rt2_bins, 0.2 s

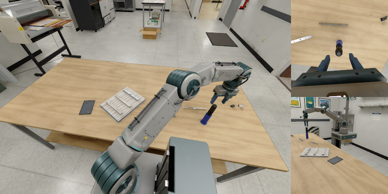R -420 -472 239, 1 -1 -100, -97 -22 -1, 62. Base. Head -80 47. Camera -63 71 785, 12 -67 -73, -98 -17 0

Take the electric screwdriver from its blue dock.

0 128 128 122 130 128 124 110 128 128 128 128 128
